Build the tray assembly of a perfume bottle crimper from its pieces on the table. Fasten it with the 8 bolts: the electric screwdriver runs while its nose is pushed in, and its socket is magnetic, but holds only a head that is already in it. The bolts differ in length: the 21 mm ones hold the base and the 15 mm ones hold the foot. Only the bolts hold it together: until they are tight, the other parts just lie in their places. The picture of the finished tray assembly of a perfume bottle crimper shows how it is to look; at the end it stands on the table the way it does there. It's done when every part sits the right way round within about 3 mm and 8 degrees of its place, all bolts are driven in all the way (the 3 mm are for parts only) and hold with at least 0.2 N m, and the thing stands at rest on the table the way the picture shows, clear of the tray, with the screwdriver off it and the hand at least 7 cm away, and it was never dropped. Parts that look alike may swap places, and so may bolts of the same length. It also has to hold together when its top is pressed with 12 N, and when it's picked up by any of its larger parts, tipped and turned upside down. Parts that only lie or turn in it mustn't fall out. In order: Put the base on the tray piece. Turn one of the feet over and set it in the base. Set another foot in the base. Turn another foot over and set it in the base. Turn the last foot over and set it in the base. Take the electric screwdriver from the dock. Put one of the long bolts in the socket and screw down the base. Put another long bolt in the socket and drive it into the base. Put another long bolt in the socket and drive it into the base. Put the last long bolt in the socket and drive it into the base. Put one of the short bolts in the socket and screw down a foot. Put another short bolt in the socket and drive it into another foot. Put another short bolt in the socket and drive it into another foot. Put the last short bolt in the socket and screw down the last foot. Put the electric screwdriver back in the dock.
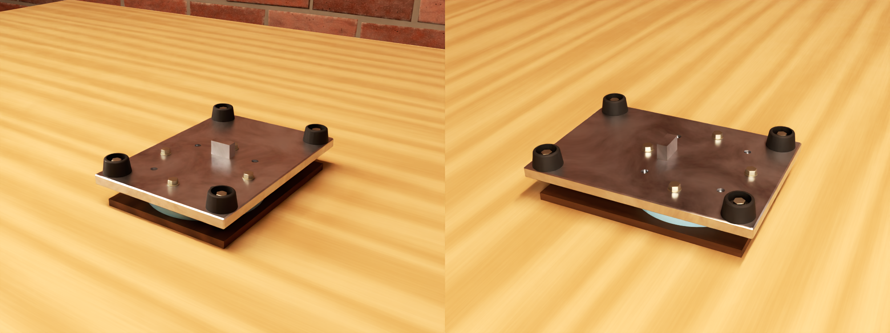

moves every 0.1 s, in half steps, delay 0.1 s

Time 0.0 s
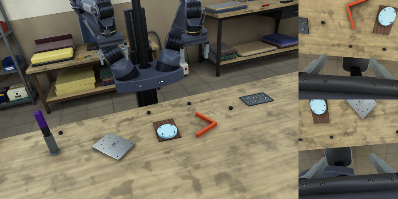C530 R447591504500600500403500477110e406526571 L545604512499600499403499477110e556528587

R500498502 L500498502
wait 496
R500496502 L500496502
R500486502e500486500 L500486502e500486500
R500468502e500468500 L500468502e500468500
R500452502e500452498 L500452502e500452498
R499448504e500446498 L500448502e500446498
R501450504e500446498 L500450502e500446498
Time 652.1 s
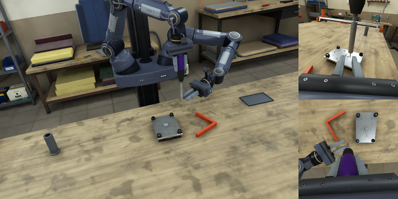C530 R523604488499600499403499476032e465525535 L528644488417519447446500584018e614607584

R421514486 L453520480511500482500
R414520491 L440524471517500474500
R409526497 L433528466519500471500
R407528498 L429528465520500469500
R408526494 L426528467520500469492
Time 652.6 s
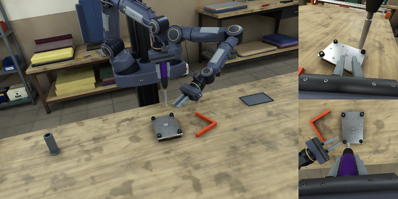C530 R499611485500600498403499476032e449519536 L512652480424544452446499584018e605588557

R420528494 L428528469520500469500
R436530497 L434528468517498470500
R458530499 L444528474514498476500
R476530498 L451528479511500482500
R492524501 L466530486506500489500
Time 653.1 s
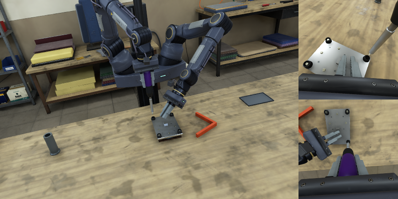C530 R484620483500600499403499476032e442519535 L496660473437567460446499584010e578567533

R498516502 L479528490503500494500
L493520495
L496512497
L498508502
L500504502
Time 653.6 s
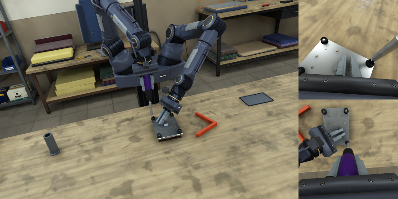C530 R484622483499600499403499477032e443520534 L493665471439569461445499584010e573569530

R500498502
hold
hold
hold
hold
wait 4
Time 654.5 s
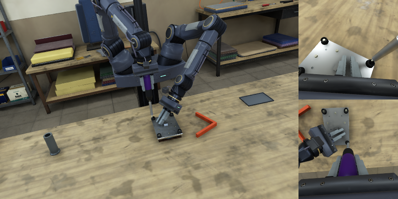C530 R484622483499600499403499477032e443520534 L493665471439569461445499584010e573570530

hold
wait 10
R504498503
R508498503
R506500503
R502502502
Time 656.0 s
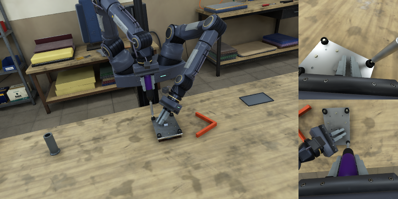C530 R485622483499600499403499476032e444520534 L493665471439569461445499584010e573570530

R500502502
R500502502
hold
hold
hold
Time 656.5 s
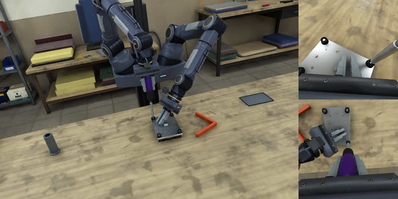C530 R485623483499600499403499477032e444520534 L493665471439569461445499584010e573570530

hold
hold
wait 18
R499498504
hold
hold
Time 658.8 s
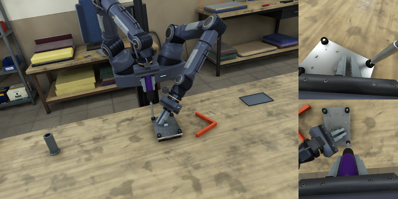C530 R485624484499600499403499477032e444520534 L493665471439569461445499584010e573570530

R500496502
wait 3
R500498502
R500502502
hold
R500500502
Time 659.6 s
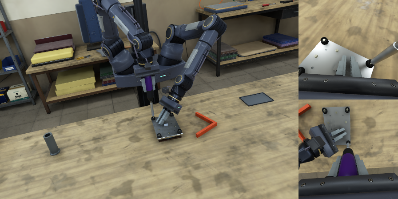C530 R485624484499600499403499477032e444520534 L493665471439569461445499584010e573570530

R500500500
R500502500
R500496502 L500498502500500500500
hold
hold
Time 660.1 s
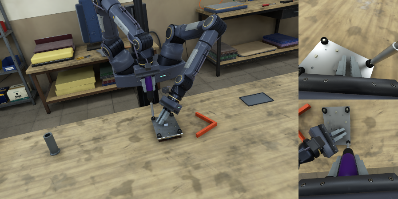C530 R485624484499600499403499477032e444520533 L493665470439569461445499584010e573570530

hold
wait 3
R498498502
R498496502
R498494500
hold
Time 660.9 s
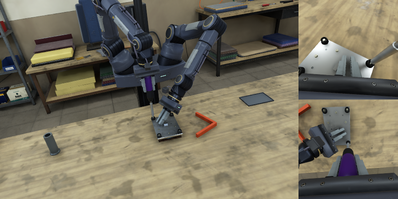C530 R485624484499600499403499477032e444520534 L493665471439569461445499584010e573569530

R500496502
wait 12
R500500502
R500502502
R500502502
R500500502
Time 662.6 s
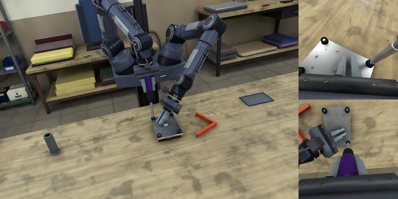C530 R485624484499600499403499477032e444520533 L493665471439569461445499584010e573569530

hold
R498498502
R498500502
hold
R500500502
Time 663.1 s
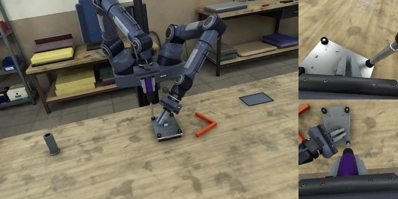C530 R485625484499600499403499477032e445521533 L493665471439569461445499584010e573569530

R500500502
R500500502
hold
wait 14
R500500502
R500504502
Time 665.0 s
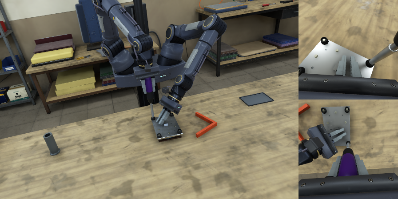C530 R485626483499600499403499477032e445521533 L493665471439569461445499584010e573569530

R497508504
R497506506
R497508506
R499508504
R499508504
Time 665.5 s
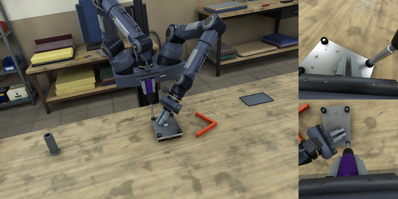C530 R485627484500600498403499477032e445521533 L493665471439569461445499584010e573569530

hold
R497506506
R497508506
hold
R499506504
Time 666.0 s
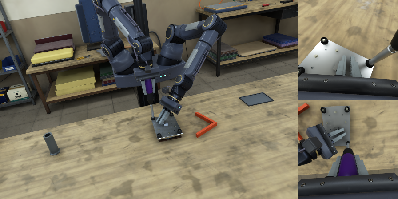C530 R485627484500600498403499476032e445521533 L493665471439569461445499584010e573570530

hold
R499506504
hold
hold
hold
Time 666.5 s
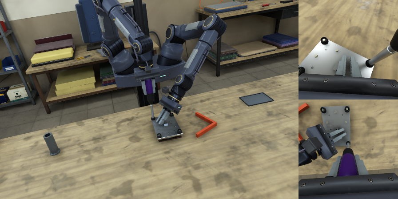C530 R485628484499600498403499477032e445521532 L493665471439569461445499584010e573570530

hold
hold
hold
R497506504
R497508504
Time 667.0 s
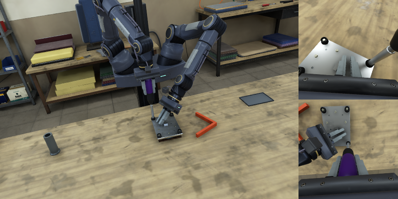C530 R485628484499600498403499476032e445521532 L493665471439569461445499584010e573570530

hold
R499508504
R499508504
R497508504
R497508504
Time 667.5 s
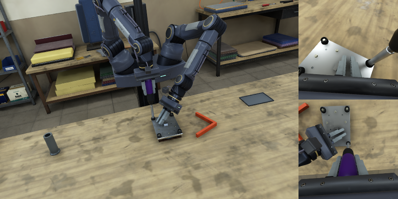C530 R485628484499600498403499476032e446521532 L493665471439569461445499584010e573569530

R497510504
hold
hold
hold
hold
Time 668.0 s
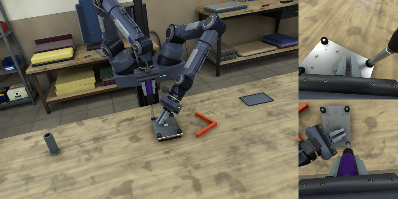C530 R485628484500600498403499477032e445522532 L493665471439569461445499584010e573570530

hold
R499510504
hold
hold
hold
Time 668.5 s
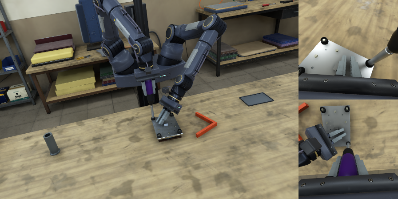C530 R485629484499600498403499477032e446522532 L493665471439569461445499584010e573570530

hold
hold
R497510504
hold
hold
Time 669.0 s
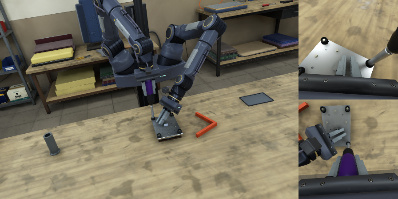C530 R485629484499600498403499476032e446522531 L493665471439569461445499584010e573570530

hold
hold
hold
hold
hold
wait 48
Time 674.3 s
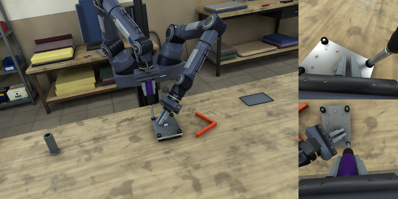C530 R485629484500600498403499477032e446522532 L493665471439569461445499584010e573570530

hold
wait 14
R497508506
R497506504
R497504504
R499500504
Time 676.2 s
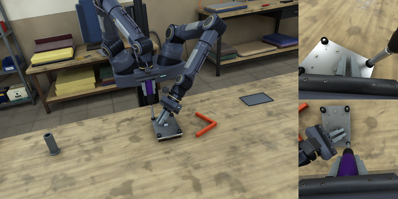C530 R485629484500600498403499477032e446522532 L493665471439569461445499584010e573570530

R499494504
R500488502
R496482501
R490466498
R481458495
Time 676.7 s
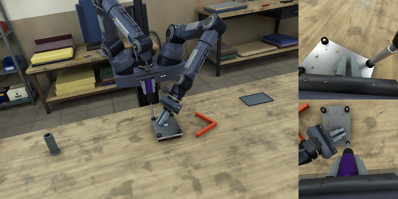C530 R485626484500600499403499477032e445521533 L493665471439569461445499584010e573569530

R463458490
R446466485 L502494502
R427476477 L507480505
R413484473 L514464511
R407490474 L523450518
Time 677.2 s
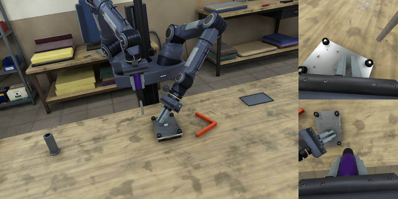C530 R471617479500600499403499477032e436518536 L494662471439569461445499584010e573568531

R405490474 L532442524500500500540
R405488472 L545436532
R404484467 L554436540
R406482468 L565440548
R408484470 L568444550
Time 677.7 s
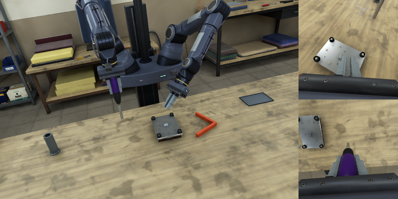C530 R444614469500600499403500476032e424519537 L507645480439569461445499584024e583551546

R404484469 L572444553
R404484469 L568446550
R403484471 L563450545
R407484474 L551460535
R407484474 L533472522
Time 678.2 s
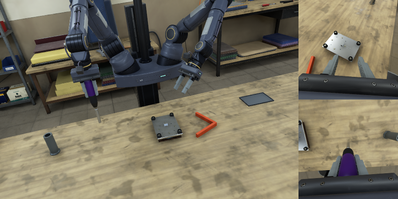C530 R418611461500600498403499476032e417521535 L524632492439569461445499584050e592541568

R409486472 L516484513
R406488468
R408490468 L502498502
R406488470
R405486472
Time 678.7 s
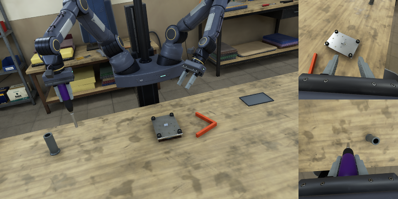C530 R396609453500600499403500476032e412526529 L527630494439569461445499584050e592540571

R403484471
R407482472
R417482474
R433486478
R454490486
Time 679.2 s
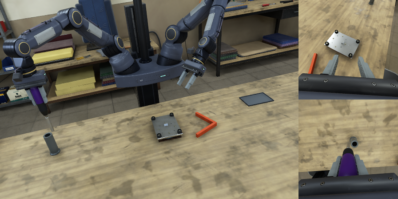C530 R372605446500600498403500476032e404538520 L526630494439569461445499584050e592540571

R471494491
hold
R498496502
hold
hold
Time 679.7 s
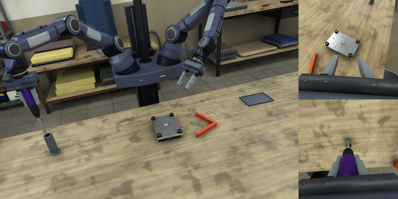C530 R367605444500600498403499476032e401545516 L526630494439569461445499584050e592540571

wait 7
R501498504
R501502506
R498508510
R498520514
R498532514
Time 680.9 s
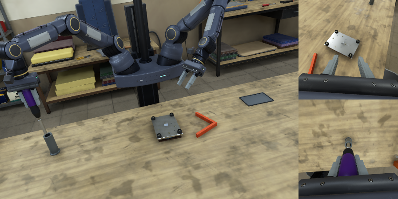C530 R367607445500600498403499476032e401544517 L526630494439569461445499584050e592540571

R500546514
R500554512
R501560508
R501562504
R502556500
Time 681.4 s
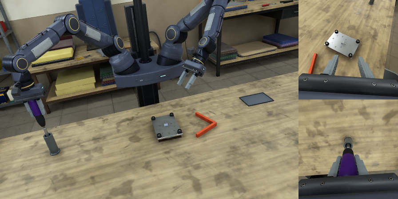C530 R366621447500600498403499476032e400544518 L527630494439569461445499584050e592540571

R500542500
R500528502
R502516502
hold
hold
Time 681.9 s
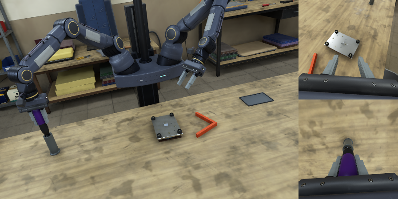C530 R366631447500600498403499476032e399548515 L526630494439569461445499584050e592540571

hold
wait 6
R501498504
R499500504
R500504502
R500506500
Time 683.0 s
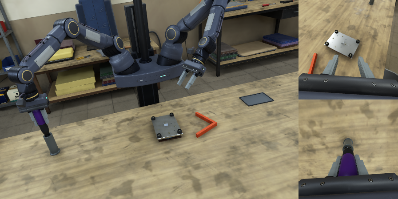C530 R366632447500600498403499476032e399548515 L526630494439569461445499584050e592540571

R502508500
R502508502
R503506505
R501504504
hold
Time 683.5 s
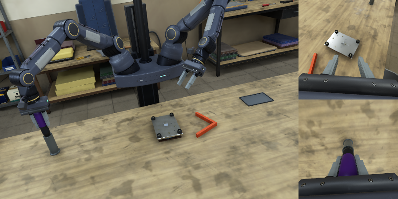C530 R366635447500600498403499476032e399549515 L526630494439569461445499584050e592540571

R500498502
R500498502
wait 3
R500498502500500500524
hold
hold
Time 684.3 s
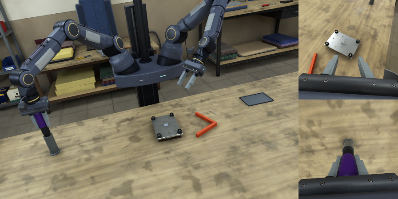C530 R366635447500600498403500476037e398549514 L527630494439569461445499584050e592540571

R500498502500500502500
hold
hold
R502498502
R502488502
R502476500
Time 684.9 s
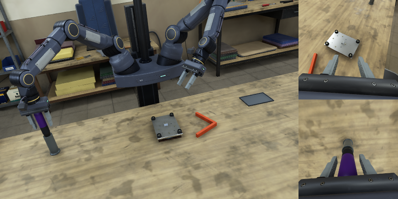C530 R366635447499600498403499476056e399549514 L527630494439569461445499584050e592540571

R502454500
R504434501
R502416500
R502406500
R501410504
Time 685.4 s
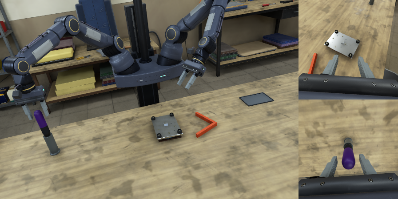C530 R366619446499600498403499476056e400545517 L527630494439569461445499584050e592540571

R503424507
R501444504
R499464504
R497482504
hold
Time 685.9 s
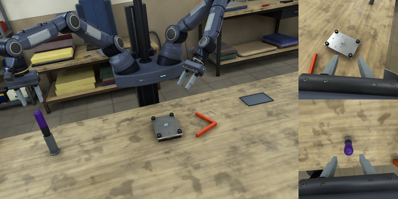C530 R366604447499600498403499476056e401542519 L527630494439569461445499584050e592540571

hold
hold
hold
hold
hold
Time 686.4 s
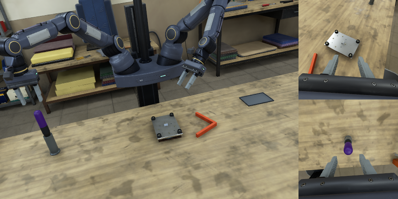C530 R366604447499600498403499476056e401542519 L527630494439569461445499584050e592540571

hold
hold
hold
hold
hold
